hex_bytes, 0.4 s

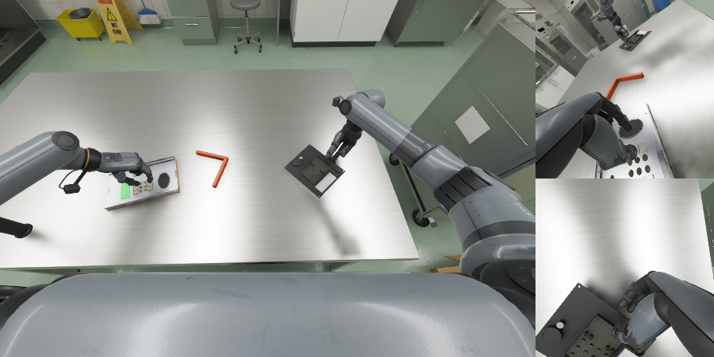R 233 612 453, -55 65 -52, 48 76 44, 29, tips 17 25 124, 25 69 125, 6 73 125, -13 40 67. L -415 578 329, 0 100 0, -86 0 -52, 11, tips 17 -27 124, 25 -66 125, 6 -44 75, -13 -40 66. Base. Head 0 60. Camera 648, 0 87 50, 100 0 0

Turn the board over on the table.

80480284175780F7EEB388008008008008008008007CD801800800800800800800800800800E338008008008008008008008008008008008008018007FD800800
